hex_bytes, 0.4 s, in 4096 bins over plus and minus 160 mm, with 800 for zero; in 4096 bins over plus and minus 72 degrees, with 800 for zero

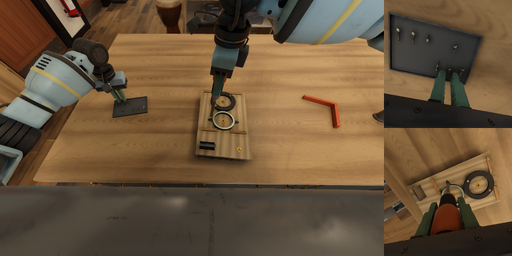R 75 269 301, -2 100 0, 27 0 96, 37. L -315 449 419, 0 100 0, -98 0 -19, 11. Base. Camera 473, 0 86 51, 100 0 0

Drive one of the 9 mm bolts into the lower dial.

8317EB88B800800800FF2806801806800800807E5A800800800
